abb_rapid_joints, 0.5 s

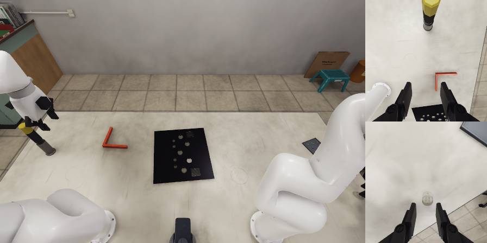R joints -23 21 -51 129 26 40 -141, 189 -772 66, 0 0 -100, 75 -67 0, 37. L joints 27 -29 -50 126 -23 75 -108, 385 543 276, 0 1 -100, 100 -8 0, 54. Camera -82 0 806, 66 0 -75, 0 -100 0
T_ROB_R: MoveAbsJ [-23.3,21.0,-50.8,129.1,25.8,40.2,-140.6], vmax, fine, tool0;
T_ROB_R: g_MoveTo 37.2;
T_ROB_L: MoveAbsJ [27.1,-29.5,-49.8,125.7,-23.1,75.4,-107.5], vmax, fine, tool0;
T_ROB_L: g_MoveTo 53.6;

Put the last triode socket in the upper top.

T_ROB_L: MoveAbsJ [1.6,-16.4,-33.0,117.3,-14.8,73.9,-111.8], vmax, fine, tool0;
